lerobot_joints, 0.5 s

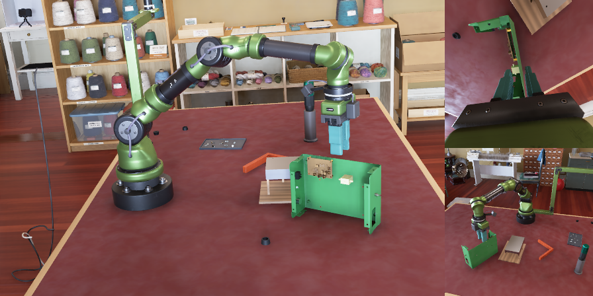R joints 7 47 -22 52 -15 100 -24, 531 -158 180, 1 0 -100, 50 87 0, 28. Camera 380 -1506 680, -9 94 -34, 99 7 -8
{"j1.pos": 7.0, "j2.pos": 47.3, "j3.pos": -21.6, "j4.pos": 51.6, "j5.pos": -14.7, "j6.pos": 100.0, "j7.pos": -24.3, "grip.pos": 30}

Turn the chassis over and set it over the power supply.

{"j1.pos": 6.7, "j2.pos": 47.8, "j3.pos": -21.5, "j4.pos": 52.3, "j5.pos": -14.4, "j6.pos": 98.9, "j7.pos": -23.7, "grip.pos": 30}
